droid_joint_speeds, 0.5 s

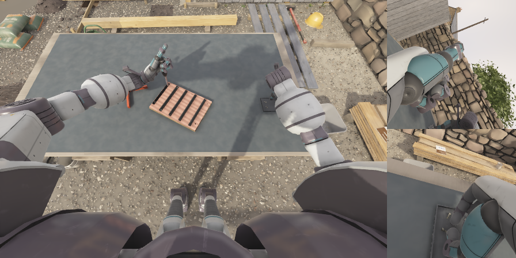R joints 27 39 -19 97 5 -107 120, 599 -501 21, 17 -2 -98, -25 -97 -2, 0, tips 24 44 133, 27 73 135, 9 54 92. L joints 62 42 -81 69 15 63 142, 672 100 207, -43 -86 29, -90 42 -8, 0, tips 85 -117 98, 31 -46 83, 7 -42 72. Torso joints 535. Base. Head 0 68. Camera 127 0 727, 38 0 -93, 0 -100 0

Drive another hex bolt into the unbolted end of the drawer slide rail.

[0.00, 0.00, 0.00, 0.00, 0.00, 0.00, 0.00, 1.00, 0.000, 0.000, 0.000, 0.000, 0.000, 0.000, 0.000, 0.000, 0.000, -0.04, 0.05, 0.06, 0.11, 0.06, -0.15, -0.08, 1.00, 0.000, 0.000, 0.000, 0.000, 0.000, 0.000, 0.000, 0.000, 0.000, 0.000, 0.000, 0.000, 0.000, 0.00, 0.00]
